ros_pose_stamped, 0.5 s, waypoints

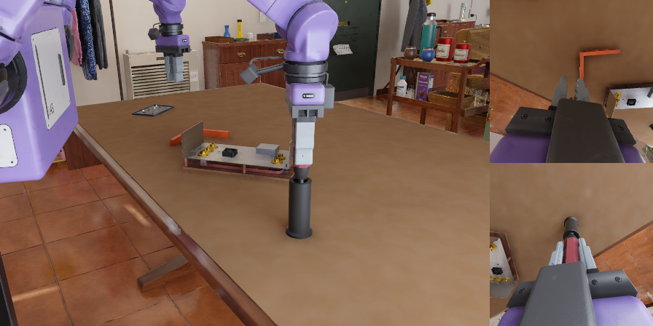R 536 -150 911, 0 0 -100, -17 -98 0, 28. L 353 519 940, 0 0 -100, 70 -72 0, 19. Base. Camera 316 -816 1155, 17 92 -35, 98 -19 -2
right_pose: {position: {x: 0.5357, y: -0.1505, z: 0.9109}, orientation: {x: 0.996, y: -0.087, z: -0.002, w: 0.001}}
right_gripper: {position: 0.0283}
left_pose: {position: {x: 0.3530, y: 0.5191, z: 0.9402}, orientation: {x: 0.926, y: 0.377, z: 0.000, w: 0.002}}
left_gripper: {position: 0.0188}
base: {forward: 0.0000, left: 0.0000, turn_left: 0.000}

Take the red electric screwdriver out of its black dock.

right_pose: {position: {x: 0.5349, y: -0.1509, z: 0.9948}, orientation: {x: 0.996, y: -0.087, z: -0.002, w: 0.001}}
right_gripper: {position: 0.0000}
left_pose: {position: {x: 0.3526, y: 0.5192, z: 0.9403}, orientation: {x: 0.926, y: 0.377, z: 0.001, w: 0.002}}
